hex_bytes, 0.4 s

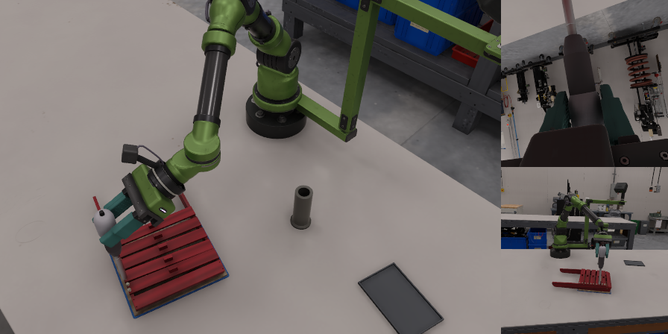R -254 698 507, -78 48 -40, 46 -1 -89, 38. Camera 910, 0 73 68, 100 0 0

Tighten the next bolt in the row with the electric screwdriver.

81F801816800800800FD1
